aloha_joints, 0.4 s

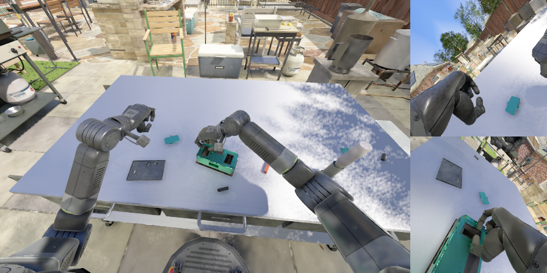R joints 54 13 -55 83 56 -67 -17, 511 44 52, 3 -1 -100, 37 93 1, 8, tips 20 30 106, 22 60 106, 7 45 62, -10 43 56, -22 42 51. L joints 18 29 -1 127 26 -72 6, 510 263 188, 47 0 -88, -86 21 -46, 0, tips 18 -36 107, 18 -58 108, 6 -43 74, -10 -40 66, -21 -39 59. Torso joints 266. Base. Head 6 45. Camera 104 9 593, 66 7 -75, 10 -99 -1
[0.318, 0.509, -0.011, 2.213, 0.452, -1.248, 0.107, 0.00, 0.018, -0.036, 0.107, 0.018, -0.058, 0.108, 0.006, -0.043, 0.074, -0.010, -0.040, 0.066, -0.021, -0.039, 0.059, 0.946, 0.233, -0.968, 1.447, 0.984, -1.177, -0.300, 0.08, 0.020, 0.030, 0.106, 0.022, 0.060, 0.106, 0.007, 0.045, 0.062, -0.010, 0.043, 0.056, -0.022, 0.042, 0.051, 0.266, 0.000, 0.000, 0.000, 0.100, 0.782]

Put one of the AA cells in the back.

[0.317, 0.508, -0.011, 2.213, 0.452, -1.248, 0.107, 0.00, 0.018, -0.036, 0.107, 0.018, -0.058, 0.108, 0.006, -0.043, 0.074, -0.010, -0.040, 0.067, -0.021, -0.039, 0.060, 0.988, 0.234, -0.949, 1.486, 1.001, -1.235, -0.264, 0.10, 0.019, 0.030, 0.106, 0.020, 0.064, 0.108, 0.007, 0.044, 0.067, -0.010, 0.041, 0.059, -0.022, 0.041, 0.053, 0.266, 0.000, 0.000, 0.000, 0.100, 0.782]
